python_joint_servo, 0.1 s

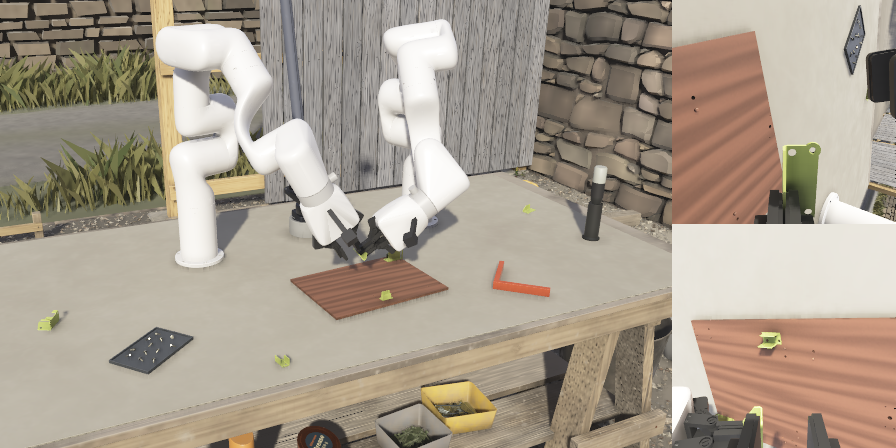R joints 18 4 -1 128 40 51 -7, 477 -108 160, -8 50 -86, -7 -87 -49, 26. L joints 66 16 -40 134 91 59 -50, 414 -23 116, -10 -82 -56, -10 -55 83, 1. Camera 1772 -748 765, -84 40 -36, 43 90 1
right.servo_j([0.309, 0.069, -0.017, 2.233, 0.692, 0.898, -0.125])
right.gripper.move(0.026)
left.servo_j([1.158, 0.278, -0.697, 2.334, 1.581, 1.035, -0.872])
left.gripper.move(0.001)

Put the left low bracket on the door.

right.servo_j([0.283, 0.141, -0.048, 2.145, 0.577, 0.913, -0.134])
right.gripper.move(0.027)
left.servo_j([1.228, 0.223, -0.686, 2.349, 1.508, 0.890, -0.590])
left.gripper.move(0.000)
